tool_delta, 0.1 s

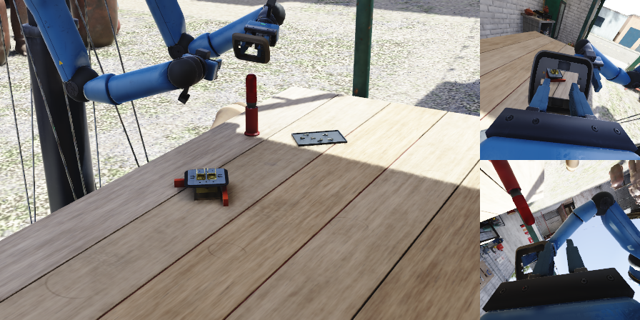R -89 488 1841, 29 14 95, -93 -21 31, 27. L 24 463 1879, -32 26 -91, -95 -12 30, 39. Base. Camera 740, -1 39 92, 100 2 0

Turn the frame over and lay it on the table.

R500500499500500500500 L493540486498529495509 B500500500
